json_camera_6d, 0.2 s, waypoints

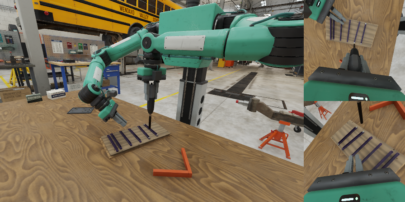R -139 109 667, 65 68 33, -1 45 -89, 8. L -4 -18 574, -5 94 32, 83 -15 54, 30. Base. Camera 1155, 4 -94 -33
{"right": {"position": [-0.139, 0.109, 0.667], "rotation": [0.762, -0.576, -0.298, -0.011, 0.448, -0.894], "gripper": 0.008}, "left": {"position": [-0.004, -0.018, 0.574], "rotation": [-0.555, -0.294, 0.778, 0.830, -0.145, 0.538], "gripper": 0.030}, "base": [0.000, 0.000, 0.000]}

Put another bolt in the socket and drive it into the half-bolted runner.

{"right": {"position": [-0.169, 0.096, 0.686], "rotation": [0.741, -0.361, -0.567, -0.289, 0.591, -0.753], "gripper": 0.009}, "left": {"position": [-0.004, -0.019, 0.574], "rotation": [-0.555, -0.293, 0.778, 0.830, -0.145, 0.538], "gripper": 0.020}, "base": [0.000, 0.000, 0.000]}
